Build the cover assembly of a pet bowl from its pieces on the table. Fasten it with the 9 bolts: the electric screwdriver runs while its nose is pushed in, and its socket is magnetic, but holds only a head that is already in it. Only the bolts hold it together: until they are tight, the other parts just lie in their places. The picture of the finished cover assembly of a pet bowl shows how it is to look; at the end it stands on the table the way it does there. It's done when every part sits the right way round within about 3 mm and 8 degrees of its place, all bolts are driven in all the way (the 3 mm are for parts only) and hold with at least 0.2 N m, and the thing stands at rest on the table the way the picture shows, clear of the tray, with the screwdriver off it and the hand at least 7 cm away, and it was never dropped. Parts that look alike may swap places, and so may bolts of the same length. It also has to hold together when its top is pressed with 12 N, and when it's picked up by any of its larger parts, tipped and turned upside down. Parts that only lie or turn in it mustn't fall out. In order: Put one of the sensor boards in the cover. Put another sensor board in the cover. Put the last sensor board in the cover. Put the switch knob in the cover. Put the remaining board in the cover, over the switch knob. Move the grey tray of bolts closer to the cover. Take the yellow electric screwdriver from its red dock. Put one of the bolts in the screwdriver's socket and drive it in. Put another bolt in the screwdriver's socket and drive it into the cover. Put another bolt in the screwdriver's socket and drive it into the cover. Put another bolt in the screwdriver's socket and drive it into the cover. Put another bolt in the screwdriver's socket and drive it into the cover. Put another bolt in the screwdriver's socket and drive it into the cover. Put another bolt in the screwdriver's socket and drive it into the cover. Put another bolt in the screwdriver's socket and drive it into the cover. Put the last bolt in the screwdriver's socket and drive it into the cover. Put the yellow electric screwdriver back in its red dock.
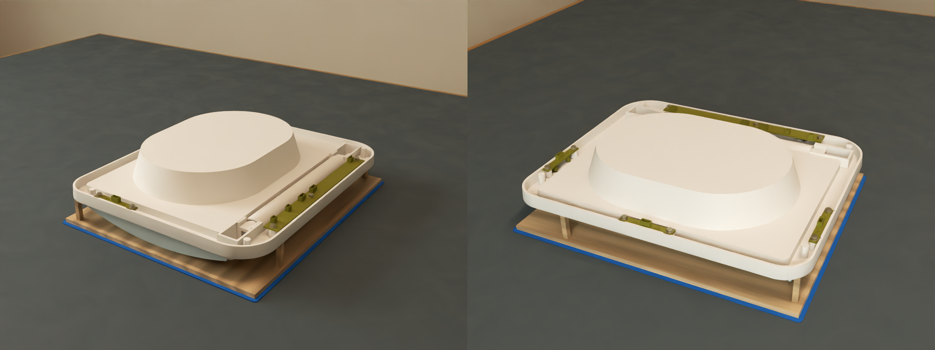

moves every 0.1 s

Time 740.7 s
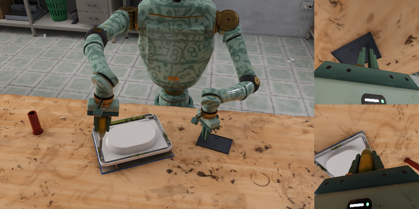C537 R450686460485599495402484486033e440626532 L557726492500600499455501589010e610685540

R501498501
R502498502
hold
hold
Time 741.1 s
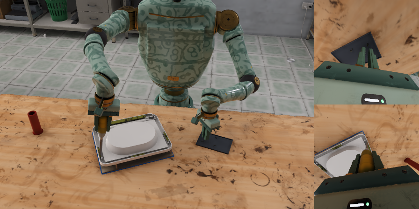C537 R451686460484599495402484487033e440625532 L557726492500600499455501589010e610685540

R501499501
R500499501501500498500
R498499501501500497500
R495499500501500497500
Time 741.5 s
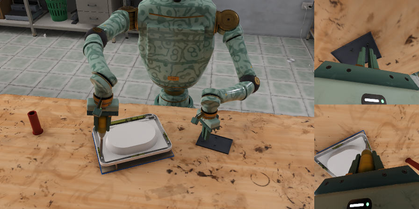C537 R451686460487599496402487486033e440626532 L557726492500600499455501589010e610685540

R494499499501500496500
R494499498501500495500
R494500498502500495500
R494500498502500496500
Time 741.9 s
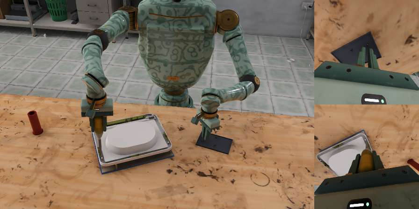C537 R447686459495600499401495486033e441627531 L557726492500600499455501589010e610685540

R494500498501500496500
R495500498501500497500
R496500499501500498500
R497501499500500499500
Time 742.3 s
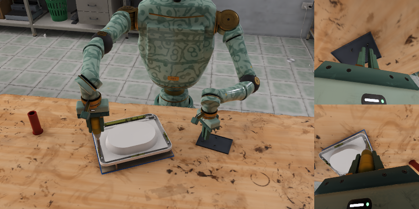C537 R446686458500600501401500486033e446629530 L557726492500600499455501589010e610685540

hold
hold
hold
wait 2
R499501500
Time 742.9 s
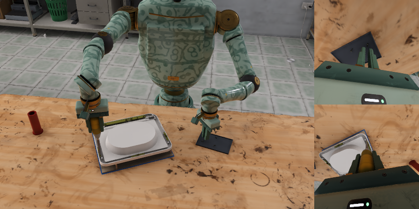C537 R446686458501600501401501486033e446629530 L557726492500600499455501589010e610685540

hold
hold
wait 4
R500499500
R500498500
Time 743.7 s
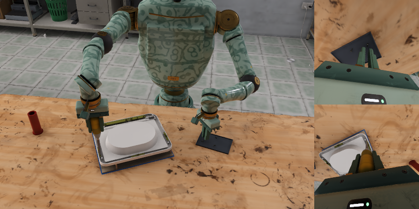C537 R446686458500600501401501486033e446629530 L557726492500600499455501589010e610685540

R500498500499500502500
R502497501498500504500
R506496502498500506500
R509496503498500506500
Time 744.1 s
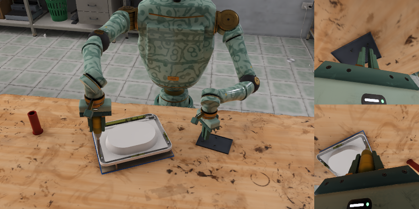C537 R447685459493600498401493486033e442628531 L557726492500600499455501589010e610685540

R509498503498500507500
R507499503498500506500
R505499503498500504500
hold
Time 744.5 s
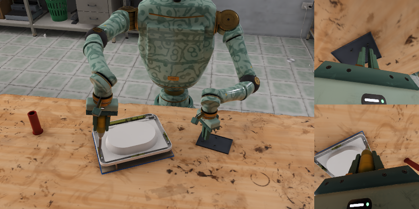C537 R450685459486599495402485486033e440626532 L557726492500600499455501589010e610685540

hold
R501499500500500500500
hold
hold
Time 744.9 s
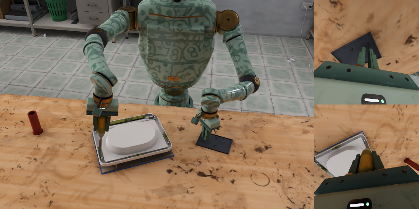C537 R450685459485599495402485486033e440626532 L557726492500600499455501589010e610685540

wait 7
R501499501
hold
R500500501
hold
R500500501
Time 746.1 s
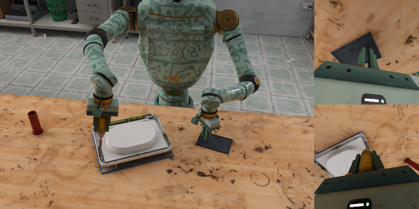C537 R450686460486599495402485486033e440626532 L557726492500600499455501589010e610685540

R500500501
R500500501
R500498501
hold
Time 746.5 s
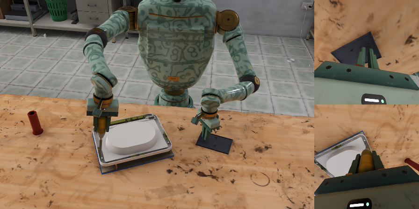C537 R450686460486599495402485486033e440626532 L557727492500600499455501589010e610685540

hold
hold
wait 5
R501499500
hold
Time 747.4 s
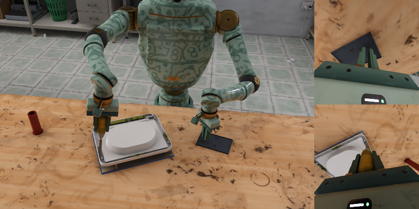C537 R450686460486599495402485486033e440626532 L557726492500600499455501589010e610685540

R501499501
R501499501
R502499501
hold
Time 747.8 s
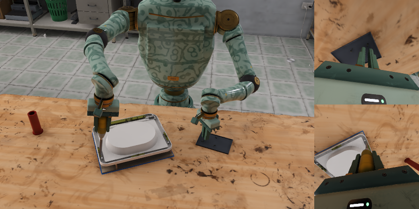C537 R451686460485599495402484486033e441626532 L557726492500600499455501589010e610685540

R502498501499500500500
hold
R502498501
hold
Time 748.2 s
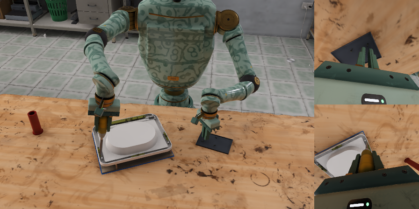C537 R451686460484599495402484487033e440626532 L557726492500600499455501589010e610685540

R501499501500500499500
R500499500501500498500
R497499500501500496500
R495499499501500495500
